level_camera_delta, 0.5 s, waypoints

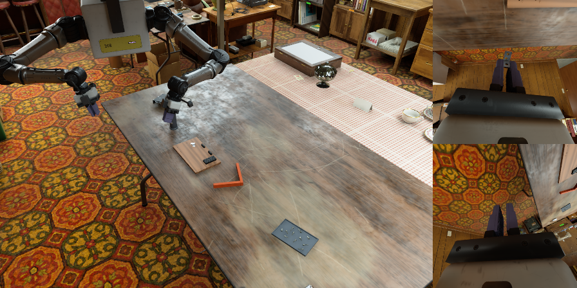R -565 825 1303, 30 94 -16, 94 -26 22, 10. L -257 915 1371, -35 89 -30, 40 -14 -90, 10. Base. Camera 1083, -1 62 79, 100 2 0

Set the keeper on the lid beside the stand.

R419476462519500534501 L528535511496559467490 B500500500
